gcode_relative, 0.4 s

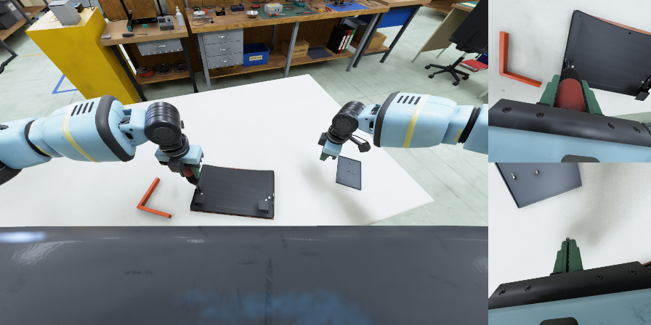R 530 -314 843, 7 -7 -100, -90 43 -9, 2. L 415 173 910, -1 0 -100, -11 -99 0, 36. Base. Head 0 56. Camera 151 0 1364, 56 0 -83, 0 -100 0

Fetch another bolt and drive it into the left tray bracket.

T1 G91 G1 X-7.6 Y44.3 Z-0.4 A-1.5 B-0.6 C23.3 S0.0
T2 G91 G1 X0.0 Y0.0 Z0.0 A0.0 B0.0 C0.0 S0.2
